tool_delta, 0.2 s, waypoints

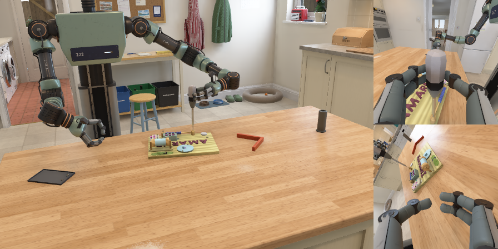R -369 512 1296, 77 57 27, -20 63 -75, 14, tips 0 -16 130, 12 15 131, -12 15 131. L 15 403 1520, -86 16 -48, -49 0 87, 27, tips 0 22 144, 12 -22 146, -12 -22 146. Base. Camera 617, -1 34 94, 100 4 0

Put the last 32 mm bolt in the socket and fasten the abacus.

R500500500500500500499t500500500i500500500m500499500 L495500500500500500485t500469485i500525490m500525490
